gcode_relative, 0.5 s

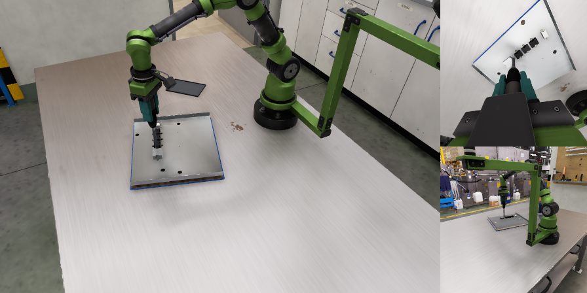R 471 3 169, 0 0 -100, -71 -70 0, 30. Camera 634 802 752, -33 -66 -67, -90 44 0

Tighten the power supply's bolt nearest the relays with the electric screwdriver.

G91 G1 X0.3 Y0.6 Z-6.2 A0.0 B0.0 C0.0 S0.0
